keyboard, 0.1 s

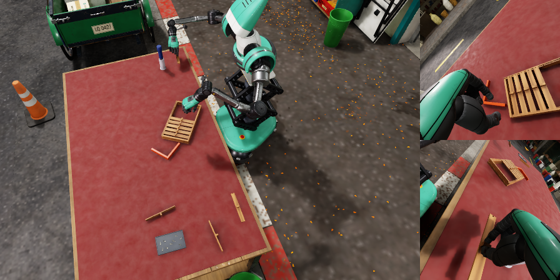R -278 1494 1818, 1 100 -6, 14 -6 -99, 0, tips 15 37 125, 16 55 126, 7 44 65, -10 41 58, -21 41 53. L -140 1317 1106, 0 100 1, 100 0 4, 14, tips 15 -26 124, 15 -67 126, 6 -43 75, -10 -40 66, -21 -39 59. Base. Camera 1579, -1 83 56, 100 2 0

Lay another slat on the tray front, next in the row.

R> r5
